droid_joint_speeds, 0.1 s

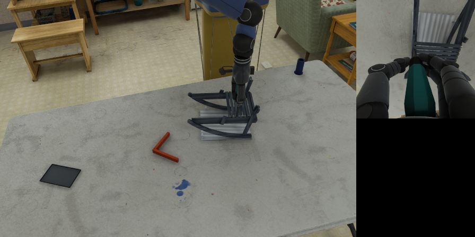R joints 107 30 -121 77 -73 21 -31, 909 -286 232, -3 1 -100, -97 24 3, 18, tips 0 -23 176, 15 16 177, -15 18 177. Torso joints 728. Base. Camera 1864 -687 1038, -74 11 -66, 20 98 -7

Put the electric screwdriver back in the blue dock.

[0.03, 0.00, 0.01, 0.00, -0.03, 0.02, -0.02, 0.98, 0.000, 0.000, 0.000, 0.000, 0.000, 0.000, 0.000, 0.000, 0.000, 0.000, 0.000, 0.000, 0.00]
